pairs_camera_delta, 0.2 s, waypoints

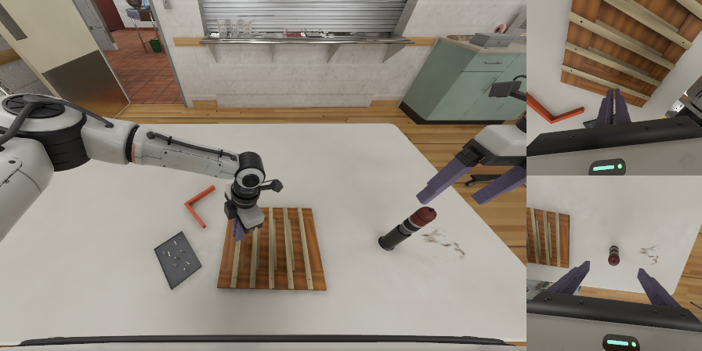R 414 47 382, 0 67 75, 100 0 0, 114. L -77 181 535, -19 74 64, 51 63 -58, 6. Base. Head 0 48. Camera 591, 0 -67 -74

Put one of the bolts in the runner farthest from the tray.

R: position x=+0 y=+0 z=+0 | L: position x=+45 y=-18 z=+17 rotation rx=+4.5 ry=+11.3 rz=-0.1 grip=-6
